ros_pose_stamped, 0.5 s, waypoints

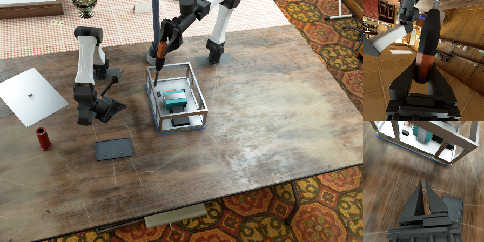R 362 -244 857, -2 72 -70, 86 37 36, 11. L 315 -76 1094, 58 -79 -19, 80 59 -3, 34. Camera 1401 -410 2071, -58 25 -78, 29 95 9
right_pose: {position: {x: 0.3616, y: -0.2444, z: 0.8567}, orientation: {x: -0.451, y: -0.803, z: -0.334, w: 0.199}}
right_gripper: {position: 0.0108}
left_pose: {position: {x: 0.3151, y: -0.0757, z: 1.0938}, orientation: {x: 0.339, y: 0.691, z: -0.298, w: 0.565}}
left_gripper: {position: 0.0338}

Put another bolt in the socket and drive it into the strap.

right_pose: {position: {x: 0.3810, y: -0.2598, z: 0.8410}, orientation: {x: -0.316, y: -0.888, z: -0.305, w: 0.138}}
left_pose: {position: {x: 0.3252, y: -0.0705, z: 1.0157}, orientation: {x: 0.359, y: 0.733, z: -0.255, w: 0.519}}
left_gripper: {position: 0.0237}
